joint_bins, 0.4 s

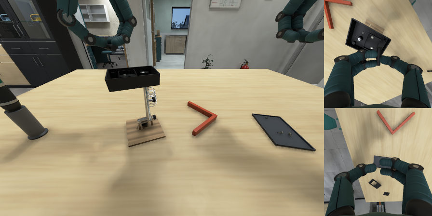R joints 73 68 -38 113 93 -110 60, 424 -255 257, -1 -2 -100, 100 -1 -1, 6, tips 0 -12 129, 12 11 131, -12 11 131. L joints 95 53 -63 105 96 -96 27, 443 105 248, 0 -2 -100, -69 72 -2, 4, tips 0 12 130, 12 -9 131, -12 -9 131. Torso joints 467. Base. Head 0 35. Camera 195 0 273, 82 0 -57, 0 -100 0

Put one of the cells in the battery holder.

127 127 127 127 127 128 128 12 128 128 128 128 128 128 128 128 128 122 105 116 113 112 140 57 0 128 128 128 128 128 128 128 128 128 129 128 128 128 128 128
